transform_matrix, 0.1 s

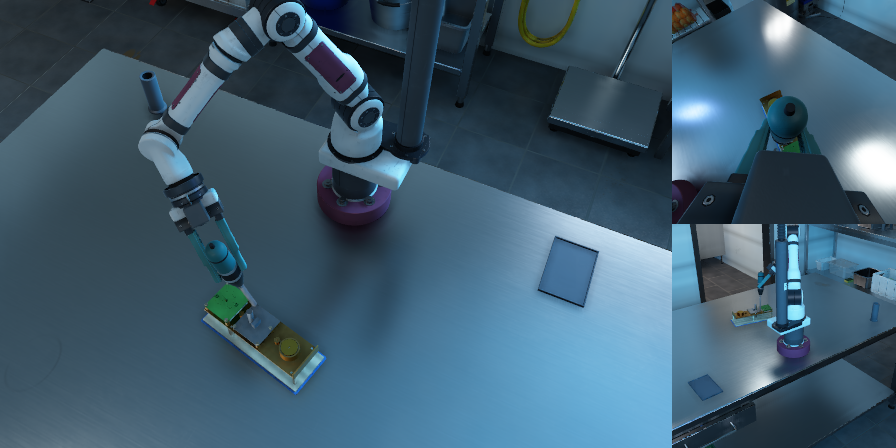R 391 -63 209, 32 61 -72, 75 -63 -20, 37. Camera 804 348 1128, -52 -25 -82, -44 90 0
matrix: 0.577 0.752 0.320 0.391 0.481 -0.629 0.610 -0.063 0.660 -0.198 -0.724 0.209; gripper: 0.037

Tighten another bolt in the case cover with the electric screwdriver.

matrix: 0.576 0.752 0.321 0.390 0.480 -0.629 0.611 -0.063 0.661 -0.198 -0.724 0.208; gripper: 0.000
